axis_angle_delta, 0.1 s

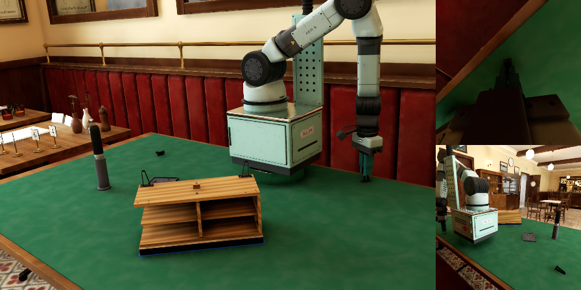R -103 285 37, 0 0 -100, 50 87 0, 8. Camera 1178 846 573, -69 -66 -30, -67 74 -8

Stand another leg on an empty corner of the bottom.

position: 0.3 0.1 0.7; rotation: 0.00 0.00 -1.00 1.5; gripper: 0.5
